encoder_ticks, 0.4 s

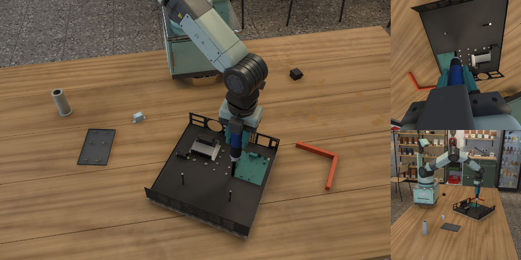R joints 28 54 52 95 -50 57 74, 516 15 192, -1 0 -100, -53 -85 1, 33. Camera 1050 -164 892, -64 8 -76, 15 99 -2
2372,2668,2639,3132,1480,2693,2886,33

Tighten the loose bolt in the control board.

2380,2650,2648,3137,1495,2702,2879,1
